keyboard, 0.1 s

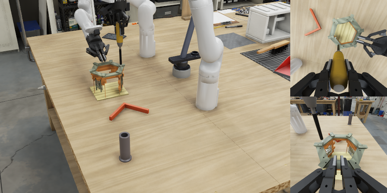R -218 673 1518, 40 42 -81, -90 0 -45, 8. L -121 506 1459, 0 100 -3, -66 2 75, 30. Camera 827, 0 51 86, 100 0 0

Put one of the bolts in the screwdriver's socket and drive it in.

L> x30
